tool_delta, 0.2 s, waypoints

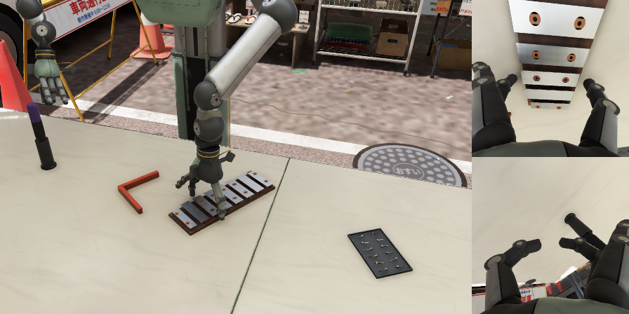R -612 669 1307, 2 90 -43, 61 -35 -71, 26, tips 0 -23 129, 23 101 130, 0 21 131, -23 101 131. L -77 779 940, -6 100 -7, 65 -1 -76, 112, tips 0 67 145, 23 -97 134, 0 -63 147, -23 -100 131. Base. Camera 808, 0 56 83, 100 -1 0

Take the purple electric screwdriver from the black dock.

R500500500500500500499t500501500i500501499m500500500r500502498 L498499482500500500499t500499500i500496496m500499501r500498499 B500500500
